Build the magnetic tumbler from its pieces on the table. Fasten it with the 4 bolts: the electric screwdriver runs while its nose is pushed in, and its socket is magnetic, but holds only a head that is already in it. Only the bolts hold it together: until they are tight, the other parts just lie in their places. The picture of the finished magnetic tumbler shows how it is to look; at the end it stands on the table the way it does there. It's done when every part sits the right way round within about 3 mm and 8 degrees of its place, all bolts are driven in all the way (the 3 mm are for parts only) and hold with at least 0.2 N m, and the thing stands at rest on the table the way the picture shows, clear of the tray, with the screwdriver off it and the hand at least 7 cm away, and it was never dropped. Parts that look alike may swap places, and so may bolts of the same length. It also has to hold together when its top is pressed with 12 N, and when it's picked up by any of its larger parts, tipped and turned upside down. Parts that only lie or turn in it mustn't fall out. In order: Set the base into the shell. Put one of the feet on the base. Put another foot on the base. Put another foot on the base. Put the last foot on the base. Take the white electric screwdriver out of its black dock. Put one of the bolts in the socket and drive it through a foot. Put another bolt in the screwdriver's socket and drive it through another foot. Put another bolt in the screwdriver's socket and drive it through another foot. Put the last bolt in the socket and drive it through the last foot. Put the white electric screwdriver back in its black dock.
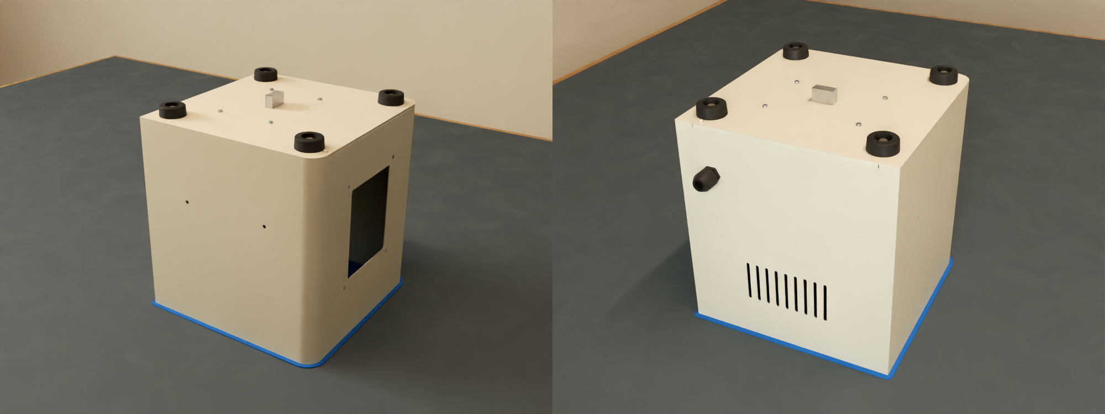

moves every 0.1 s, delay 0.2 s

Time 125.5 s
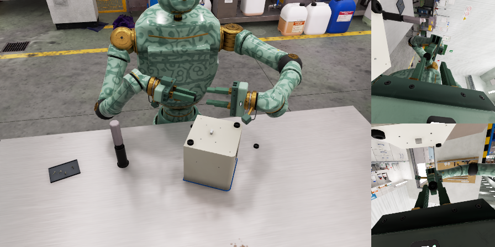C541 R507645455595518473525514596022e412688496 L519640452404509527494401509037e603639502

R501515504503498529500 L549520519501498474500e520478526
R501514504503497529500 L546526521501497474504
R501513505504496529500 L544532521500496473500
R501513505504496528500 L541537519500496473500
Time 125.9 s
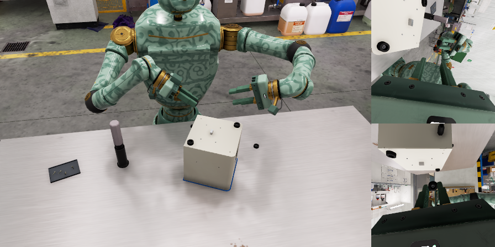C541 R508652457579556477515518597022e410668484 L541646458412541525459409507037e613629512

R500512505504495528500 L538542517500495474500
R499511505505495528500e530456491 L534546514499495474500
R499511505505495528500 L529548511498494474500
R501512505505495528500 L525551510498494474500
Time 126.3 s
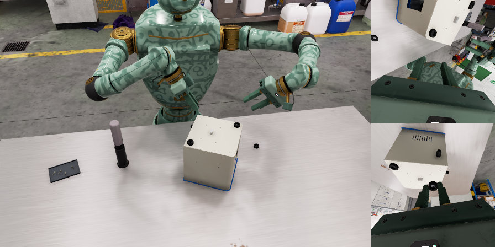C541 R509658459550586486501516599022e418646476 L559662466433571519428431503041e620627523

R502515506506495527500 L520552509497493475500
R504517506505496522500 L517552507496493475500
R505519505503497513500 L515551505496492475500e498503496
R505516504 L512549503495493477500
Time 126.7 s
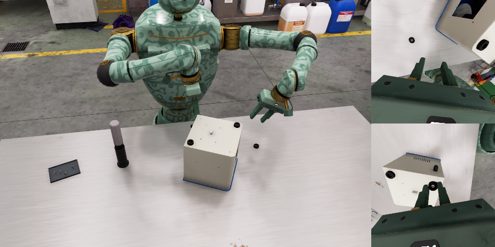C541 R509664461511599497489504599022e434629475 L570684470462592511407463497041e623629529

R502508502 L508545502495494481500
R500503501500500500500 L506540501496495487500
L503531501498498493500
L501520502
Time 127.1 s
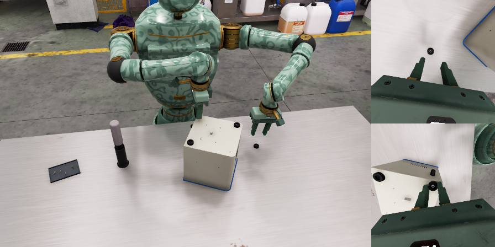C541 R511671462500600500487500599022e441628476 L576706471494600502401494488041e621631525

L500508501
hold
hold
hold
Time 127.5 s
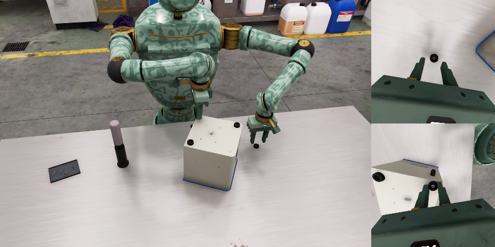C541 R511671462499600500487500599022e441628476 L577716471500600501401500486041e620635523

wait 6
R502500501e502504499
R504501501 Le500497499
R505502501
R505501501
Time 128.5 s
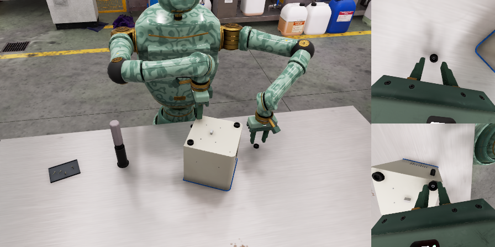C541 R512671462499600500487500599022e441629476 L577716472500600501401500486041e620635523

R505502501
R505502501
R503502501
R501503501
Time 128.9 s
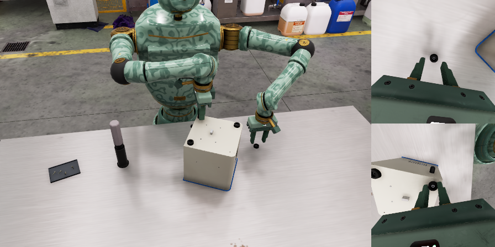C541 R514672463499600500487500599022e444630476 L577716471500600501401500486041e620634523

R499503500
R499503500
R499504500
R500504500
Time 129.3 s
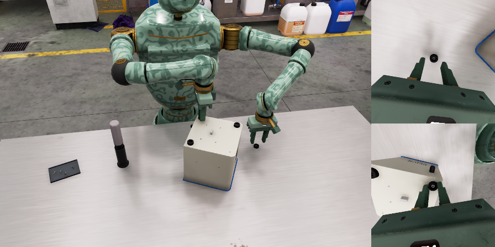C541 R514674462499600500487500599022e444631476 L577716471500600501401500486041e620634523

R500499501
hold
hold
hold
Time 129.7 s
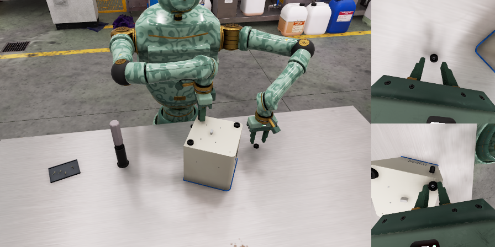C541 R514674463499600500487500599022e444631476 L577716471500600501401500486041e620634523

hold
hold
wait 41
R500500500500500500514 L500501500
L499508499
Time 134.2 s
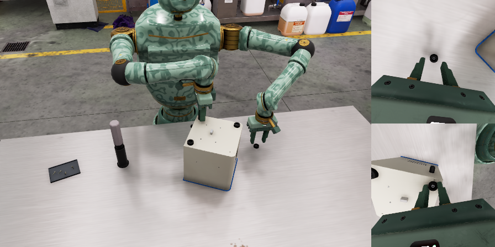C541 R514674463499600500487500599022e444631476 L577716471500600501401500486041e620634523

L499515499
L499515499
L500511500
R499499501 L500505501
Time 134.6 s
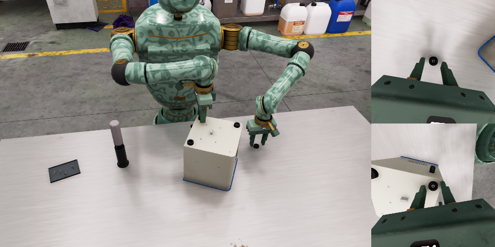C541 R514674462499600500487500599036e444631476 L577720471500600501401500486041e619635521

hold
hold
L500500500500500500478
hold
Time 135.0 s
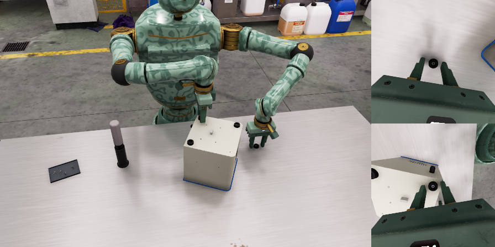C541 R514674463499600500487500599036e444631476 L577722471500600501401500486041e619637521

hold
L500499501500500500493
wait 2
L499499500500500500504
hold
